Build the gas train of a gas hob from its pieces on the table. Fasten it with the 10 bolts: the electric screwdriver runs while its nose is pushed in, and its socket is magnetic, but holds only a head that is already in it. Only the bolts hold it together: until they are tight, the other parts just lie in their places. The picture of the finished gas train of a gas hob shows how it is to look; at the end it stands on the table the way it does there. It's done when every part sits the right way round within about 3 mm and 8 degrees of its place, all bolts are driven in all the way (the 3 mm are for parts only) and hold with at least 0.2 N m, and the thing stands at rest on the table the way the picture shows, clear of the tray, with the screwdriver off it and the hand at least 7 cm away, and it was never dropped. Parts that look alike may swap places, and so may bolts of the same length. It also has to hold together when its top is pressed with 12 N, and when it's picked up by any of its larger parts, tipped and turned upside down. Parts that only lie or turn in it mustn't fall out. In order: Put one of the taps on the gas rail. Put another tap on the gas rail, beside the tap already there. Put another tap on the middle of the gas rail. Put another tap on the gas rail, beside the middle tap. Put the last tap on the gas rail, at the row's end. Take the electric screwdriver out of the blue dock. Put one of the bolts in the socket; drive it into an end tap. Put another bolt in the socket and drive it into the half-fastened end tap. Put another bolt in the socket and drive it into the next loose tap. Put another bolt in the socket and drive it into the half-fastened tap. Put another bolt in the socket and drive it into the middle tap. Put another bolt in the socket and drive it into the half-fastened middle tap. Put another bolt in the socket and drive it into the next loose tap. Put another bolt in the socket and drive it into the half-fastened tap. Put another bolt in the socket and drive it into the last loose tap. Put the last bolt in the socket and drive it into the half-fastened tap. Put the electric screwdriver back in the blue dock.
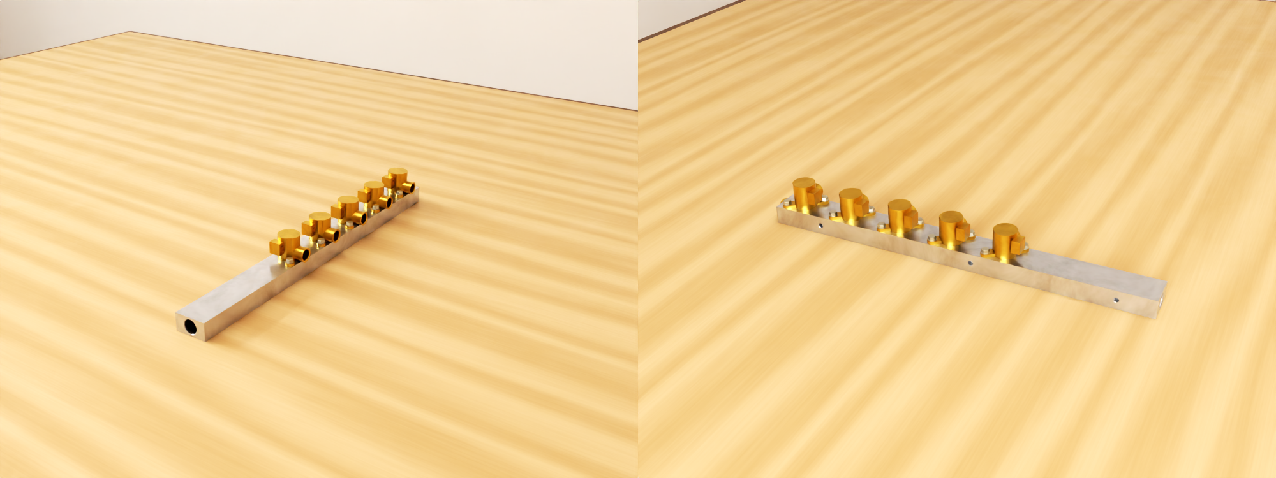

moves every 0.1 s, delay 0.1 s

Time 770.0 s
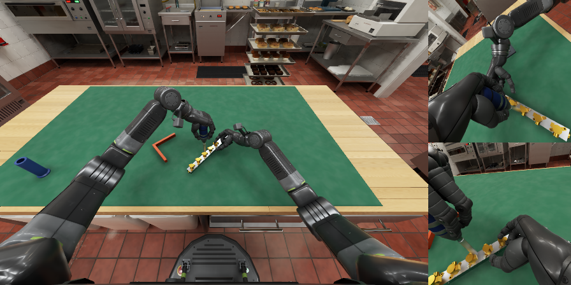C549 R505633361429569486488507599023t515520624i515573626m506544574r490540566l479539559e581615276 L491610354501600500404501473025t515475624i523435625m505434625r490457556l478458551e421591296 E500546

hold
L500496500
Lm500516493
L500495499
Ri498506500
L500495499
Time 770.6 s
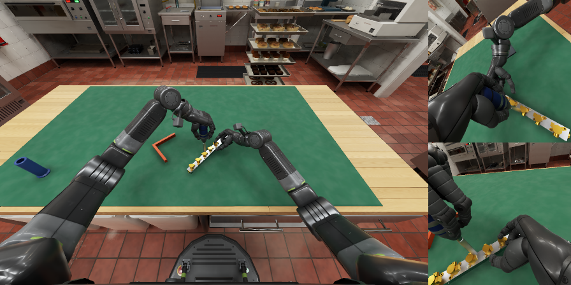C549 R505633361429569486488507599023t515520624i515573625m506544574r490540566l479539559e581615276 L491609354502600500404502473025t515475624i524435625m506434625r490457556l478458551e421591296 E500546

L500496500
L500494500
L500493499
R501504498 L500488498
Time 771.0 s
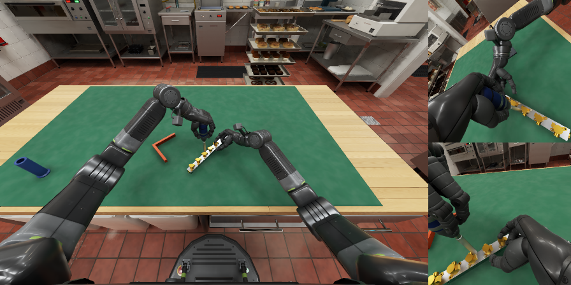C550 R502631358429569487488507599023t515520624i515573625m506544574r490540566l479539559e577613272 L487606351502600500404502473025t515475624i524435625m506434625r490457556l478458551e417589293 E500546

R501502498 L500480498
R500496498i497505501 L500472499
R501488498 L500467499
R501482499 L501464499
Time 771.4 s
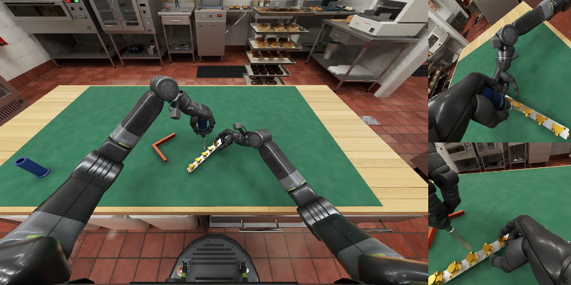C549 R506632361430570486488509599026t515520624i513578626m506544574r490540566l479539559e582615277 L490598354502600500404502473025t515475624i524435625m506434625r490457556l478458551e422586299 E500546

R501479499i501498499 L501462499
R501485498i502496499 L500465499
Ri502496499 L500470499
R500498499 L500478499
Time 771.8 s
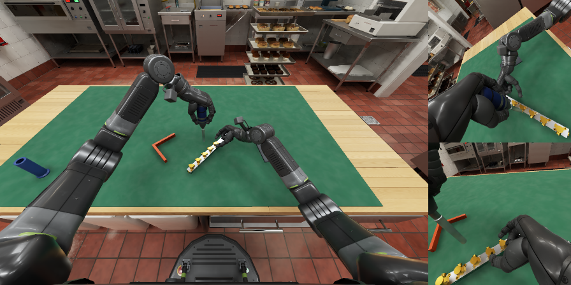C550 R502624356430570486489509599024t515520624i515575625m506544574r490540566l479539559e578611273 L487583350502600500404502473025t515475624i524435625m506434625r490457556l478458550e419577299 E500546

L500484499
L500491499
hold
hold
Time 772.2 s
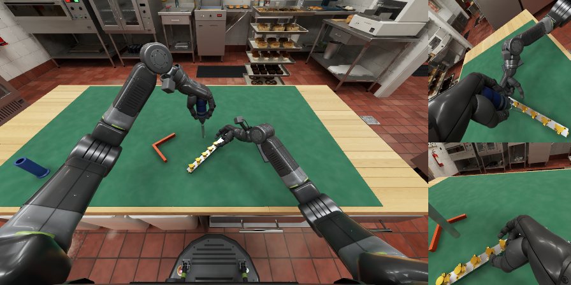C550 R502624357430570486489509599024t515520624i515574625m506544574r490540566l479539559e578611274 L487579350501600500404501473025t515475624i524435625m506434625r490457556l478458551e419575300 E500546

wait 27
Li497517494
hold
hold
hold
hold
hold
hold
hold
hold
hold
hold
hold
hold
hold
hold
hold
hold
hold
hold
hold
hold
hold
hold
hold
Lt502466486
hold
hold
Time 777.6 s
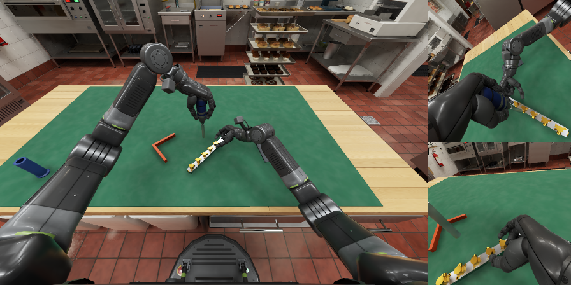C550 R502624357430570486489509599024t515520624i515574625m506544574r490540566l479539559e578611273 L487579350501600500404501473025t515475624i524435625m506434625r490457556l478458550e419575300 E500546

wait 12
Rt500496501i500505501
Rt499486502i499516502
Rt500475501i500524501
Rt500473498i500525497
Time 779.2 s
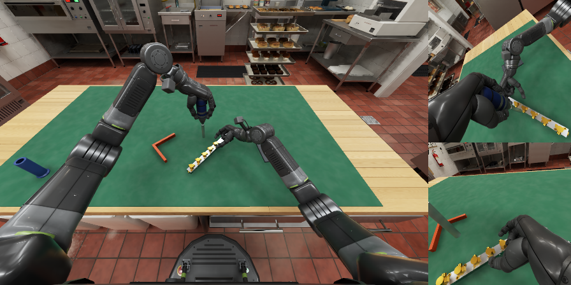C550 R502624357430570486489509599045t514507626i514590627m506544574r490540566l479539559e578611273 L487579350501600500404501473025t515475624i524435625m506434625r490457556l478458550e419575300 E500546

Rt501481497
hold
Lt503466487
hold
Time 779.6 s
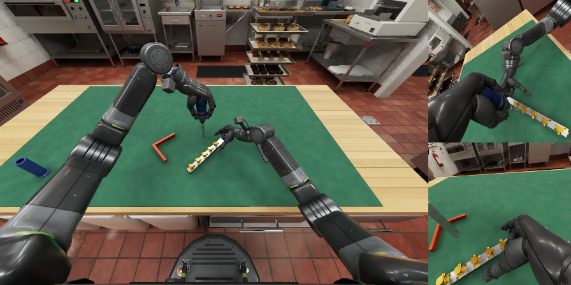C550 R502624357430570486489509599070t515488623i515601625m506544574r490540566l479539559e578611273 L487579350501600500404501473025t515475624i524435625m506434625r490457556l478458550e419575300 E500546

Li497518494
hold
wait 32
R501498499t500504501i500497500
R506499499502498498500t500509501i500492500 Lt502466487
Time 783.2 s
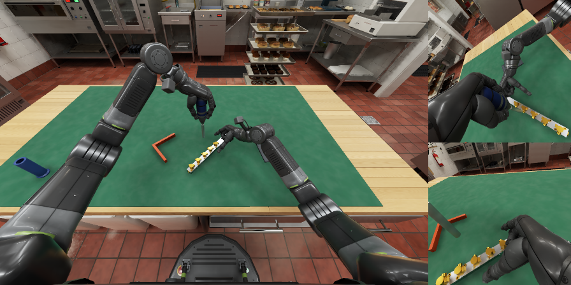C550 R502624357430570486489509599069t515488623i515601625m506544574r490540566l479539559e578611273 L487579350501600500404501473025t515475624i523435625m506434625r490457556l478458550e419575300 E500546

R514499498503496496500t500512501i500491500
R523500497504494493500t500512500
R530500496506492491500t500511494i500492490e524488500
R538501495507490488500t499512487i500490485
